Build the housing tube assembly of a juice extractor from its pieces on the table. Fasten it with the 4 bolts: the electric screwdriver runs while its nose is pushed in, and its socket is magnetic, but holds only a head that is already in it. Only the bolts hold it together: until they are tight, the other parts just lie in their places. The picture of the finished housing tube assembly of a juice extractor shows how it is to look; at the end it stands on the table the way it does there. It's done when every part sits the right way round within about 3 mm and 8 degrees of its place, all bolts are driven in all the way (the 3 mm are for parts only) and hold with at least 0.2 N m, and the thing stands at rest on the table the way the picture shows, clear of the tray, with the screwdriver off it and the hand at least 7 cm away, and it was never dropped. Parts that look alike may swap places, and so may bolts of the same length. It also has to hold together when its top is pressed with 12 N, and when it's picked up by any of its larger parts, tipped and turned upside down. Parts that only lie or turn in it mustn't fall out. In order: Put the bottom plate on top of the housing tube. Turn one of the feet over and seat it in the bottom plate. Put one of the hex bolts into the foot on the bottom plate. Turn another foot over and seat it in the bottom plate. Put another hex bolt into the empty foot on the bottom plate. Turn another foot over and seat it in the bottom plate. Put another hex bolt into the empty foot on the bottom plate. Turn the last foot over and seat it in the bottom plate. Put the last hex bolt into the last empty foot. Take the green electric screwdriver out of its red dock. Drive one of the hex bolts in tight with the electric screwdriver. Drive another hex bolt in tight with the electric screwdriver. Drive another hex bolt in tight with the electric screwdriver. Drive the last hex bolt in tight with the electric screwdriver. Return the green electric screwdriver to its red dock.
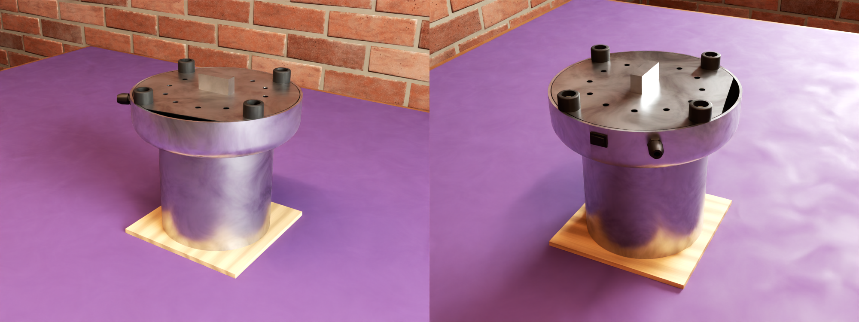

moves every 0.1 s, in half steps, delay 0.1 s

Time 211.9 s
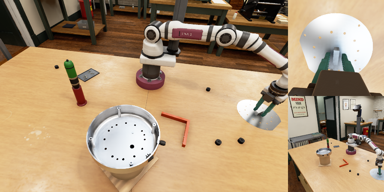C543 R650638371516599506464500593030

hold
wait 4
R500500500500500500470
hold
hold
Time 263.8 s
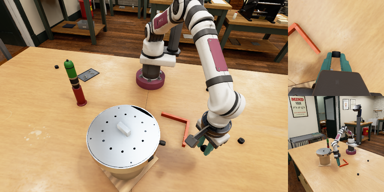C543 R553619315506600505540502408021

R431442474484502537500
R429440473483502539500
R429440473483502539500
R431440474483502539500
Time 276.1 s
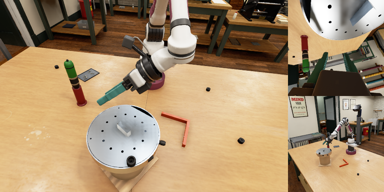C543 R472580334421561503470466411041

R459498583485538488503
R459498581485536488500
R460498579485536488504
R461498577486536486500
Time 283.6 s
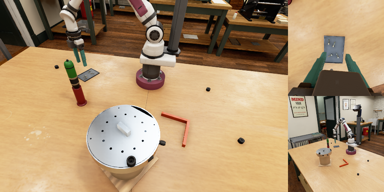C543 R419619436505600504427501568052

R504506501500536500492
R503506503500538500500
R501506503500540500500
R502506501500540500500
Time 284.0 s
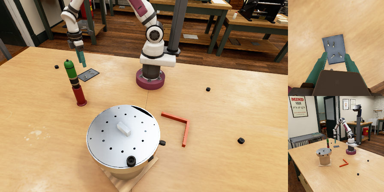C543 R419620436506600503449501586045

R503506499500538500497
R504506501500538500500
R504506501500538500500
R501506503500538500500
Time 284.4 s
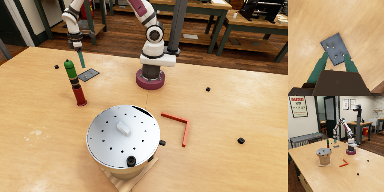C543 R419622436506600501471501596042

R501506503500538500497
R501506503500538500507
R504504501500538500500
R504504501500538500500
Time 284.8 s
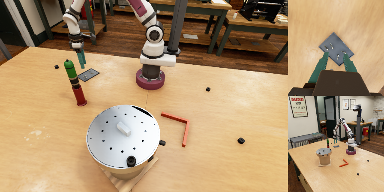C543 R418623436506600499499501600039

R502504501500538500496
R502506501500538500500
R501506503500538500495
R501506503500538500500
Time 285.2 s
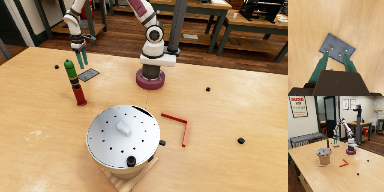C543 R418624436506600497530501596034

R502504501500540500500
R502504501500540500500
R502506501500538500496
R502506501500538500500
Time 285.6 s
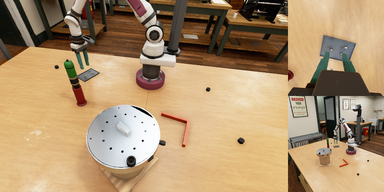C543 R418625437505600496552501585034

R502506501500538500500
R502506501500538500500
R502506501500538500497
R503506503500538500507
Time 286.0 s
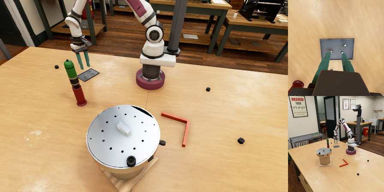C543 R418626438504600495573501568030

R503506503500538500500
R504506501500538500500
R504504501500538500497
R504504501500538500507
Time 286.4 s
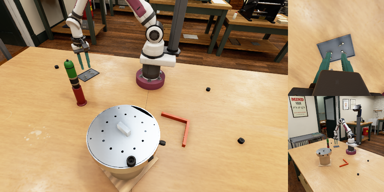C543 R418627439502600494589501545027

R502504501500538500505
R502506501500540500500
R502506501500540500500
R502506501500538500500
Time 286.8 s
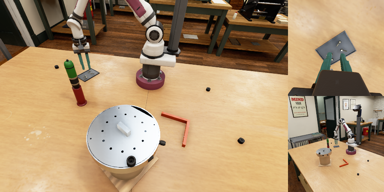C543 R419628439501600493598501519022

R501506503502538501497
R501504503502538501500
R502504501500538500500
R502504501500538500500
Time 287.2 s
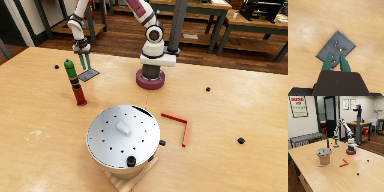C543 R419630440499600494600501491019

R502506501500538500500
R502506501500538500500
R501506503500538500500
R503506503500538500500
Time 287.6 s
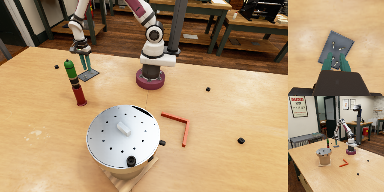C543 R420631441497600494593501464019

R504506501500538500500
R502506501500538500500
R502506501500538500500
R502504501499540502500
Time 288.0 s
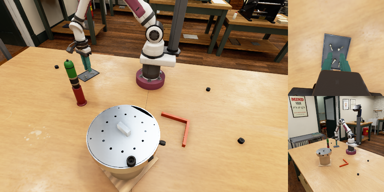C543 R420632442496600495580500440019

R502504501500540500500
R501504503500538500500
R501506503500538500500
R504506501500538500500
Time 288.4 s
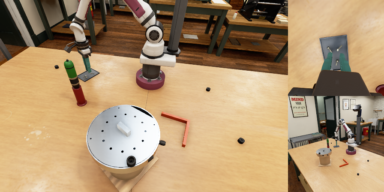C543 R421633443495600497557500418019

R502506501502538501500
R502506501502538501500
R502506501500538500500
R503506503500538500500
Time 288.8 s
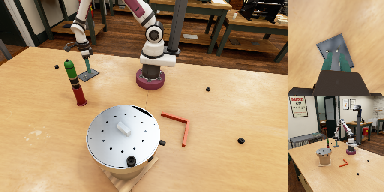C543 R422634443494600499532501405019

R503506503500538500500
R503504503500534500500
R502502501500526500500
R502502501500518500500
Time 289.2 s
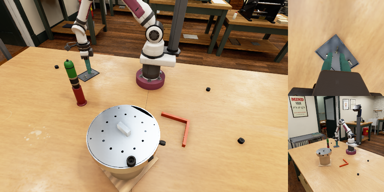C543 R423635444494600500509501400019

R500502500500512500500
hold
hold
hold
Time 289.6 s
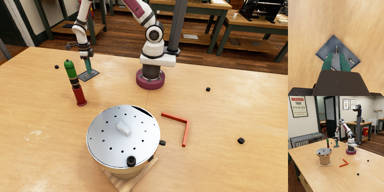C543 R424636444494600501500501400019

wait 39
R500500500500500500497
R500504500500500500507
R502506501500502500507
R501510498
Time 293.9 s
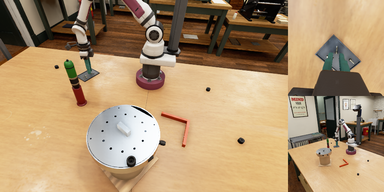C543 R424636444494600501500501400016

R501512498500502500505
R501514498
R500512500500502500500
R500508500
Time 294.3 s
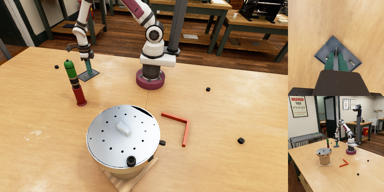C543 R424638444494600501499501400011

R500504500
hold
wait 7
R500506500500500500489
hold
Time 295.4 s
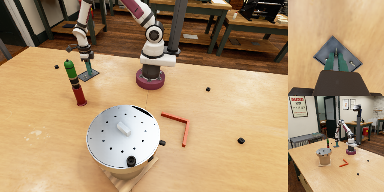C543 R424639444494600501498501400011

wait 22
R500502500
R500500500
R501492498500498500500
R501482496500496500500
R505476491501488498500
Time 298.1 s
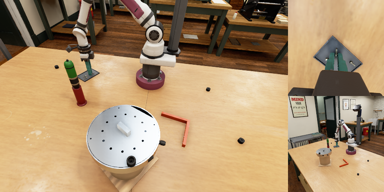C543 R424638444494600501498501400008

R507472488501480498500
R511472483501472496500
R514472480502468494500
R517474477502464494500
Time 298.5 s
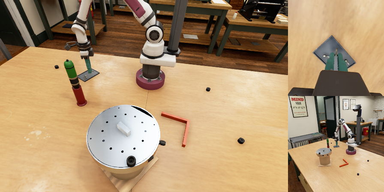C543 R425633441494600501511502401008

R515474476502462494500
R515474476504460495500
R517474477505462493500
R518474475503462493500
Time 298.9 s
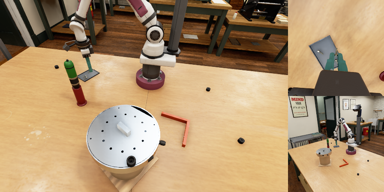C543 R428627436498600503541504409008

R518474475503462493500
R515474476502462494500
R516474474503462493500
R516474474503462493500
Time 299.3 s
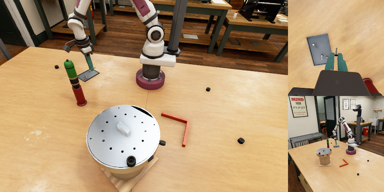C543 R431621430501600505564504424008

R515474476503462493500
R515474476503462493500
R515474476503462493500
R517474477503462493500
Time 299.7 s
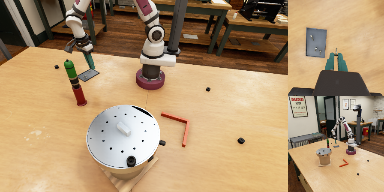C543 R434616425503600509581502441008

R517472477503462493500
R515472476505462493500
R515474476505462493500
R515478476505462491500
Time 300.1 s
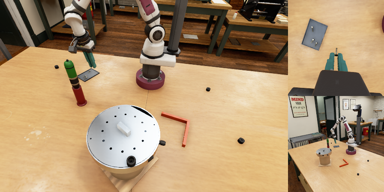C543 R437610420505599513594500466008

R515480476503462491500
R515484476503462491500
R515488476505462491500
R515492476505464491500
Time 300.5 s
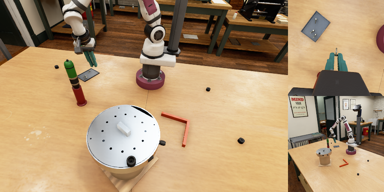C543 R440606414506598518600495497008

R515492476505464493500
R515494476505462493500
R515494476505462491500
R514494475506462489500
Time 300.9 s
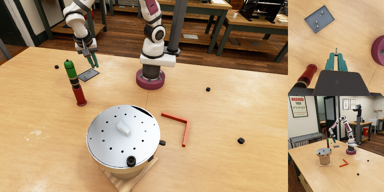C543 R443605409505597523598490520008

R514494475505464491500
R515494476507464492500
R515494476507462492500
R516494474508462490500
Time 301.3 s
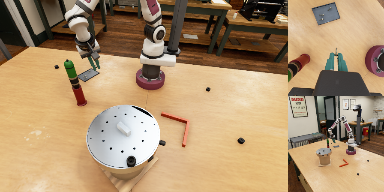C543 R446604403503595530588483544008

R516494474508464490500
R516492474508464490500
R514492475507464492500
R514494475508464490500
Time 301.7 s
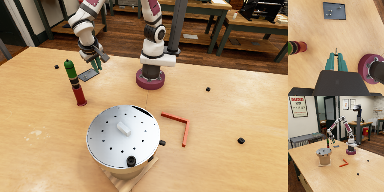C543 R450602397500593536572475565008

R514494475508464490500
R514494475510464491500
R512492474510464491500
R512492473510464491500
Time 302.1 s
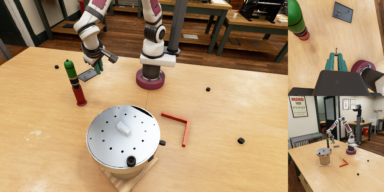C543 R453601392496591542551466579008

R514492473510464491500
R514494473512464492500
R514492473512464492500
R510494478509472493500
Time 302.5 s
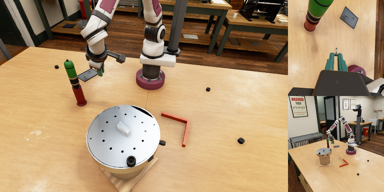C543 R457599385488587548523456587008

hold
hold
hold
hold
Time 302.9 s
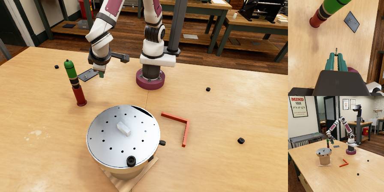C543 R458599383486586549514453587008

R501500496500496500500
R507496486506482496500
R513494477511470493500
R516492474514466492500
R514490473514464492500
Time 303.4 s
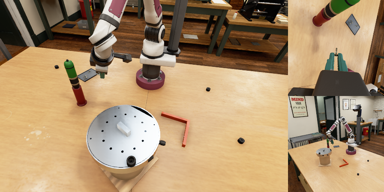C543 R460598380481584551500448586008

R514490473514464492500
R515492471515466493500
R513492471515466493500
R513492471516466491500
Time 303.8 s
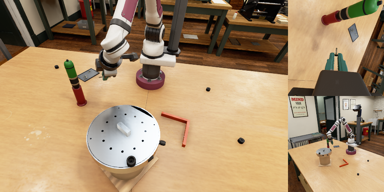C543 R463596375473580553479441578008

R513492471515464493500
R516492470515464493500
R516492470517466494500
R514492469517466494500
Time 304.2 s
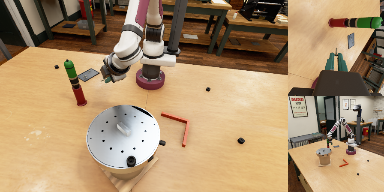C543 R467595370463576554458434563008

R516492470519466494500
R514490469519466494500
R514490469518466496500
R514490469518468496500
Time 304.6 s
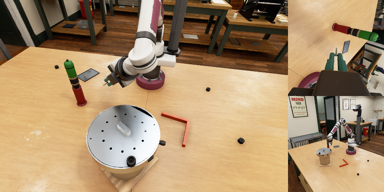C543 R471593363452569554441429538008

R514492467518468496500
R513492466520466497500
R514490467520466497500
R515490465520468497500
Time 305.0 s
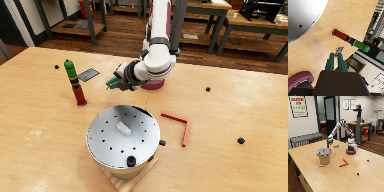C543 R473591357442564551434427516008

R516490463522468498500
R516490463522468499500
R517490466522468499500
R516490468523468500500
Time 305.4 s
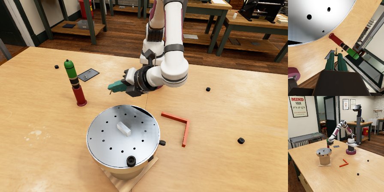C543 R477589350432557546432428489008

R516488468523468500500
R518488464523468502500
R518488464523468502500
R518488462525470503500
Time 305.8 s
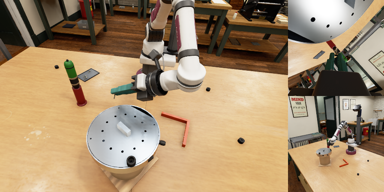C543 R480586344422550538438432462008

R518488462525470503500
R517490461524470505500
R517490459523470507500
R519490460525470507500
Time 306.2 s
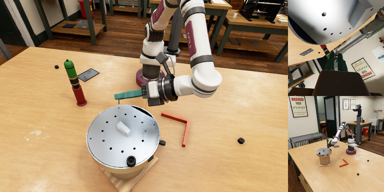C543 R484584337414542529450439438008

R520490458525470507500
R520490458525470507500
R520490456525472507500
R520490456526472510500
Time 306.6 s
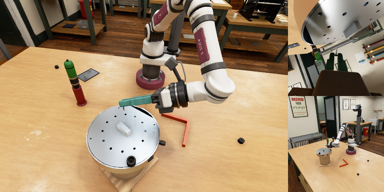C543 R488581327407532515470452417008

R522490457526472512500
R522492457526472512500
R522496457526472512500
R520502456526472512500
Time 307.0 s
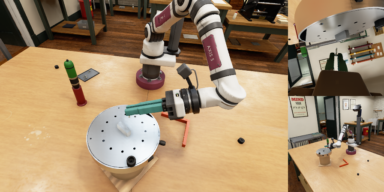C543 R491579320403524504488465407008

R524506453525472514500
R523508455524474515500
R522510459522478515500
R519512466519482511500
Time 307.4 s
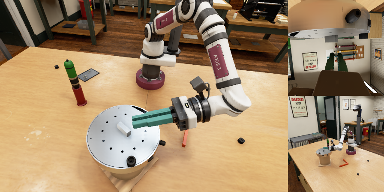C543 R496579311402515489508483402008

R513510477512486509500
R505506487507490505500
hold
hold
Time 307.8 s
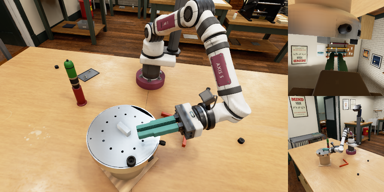C543 R498581305403510480520494402008

R500500500
hold
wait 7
R498500495
R496500488
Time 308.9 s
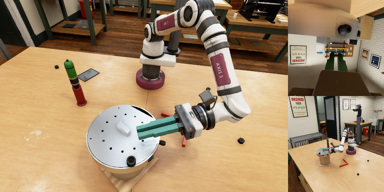C543 R498581305403510480520494402008

R492500476
R488500464
R485502454
R484504451
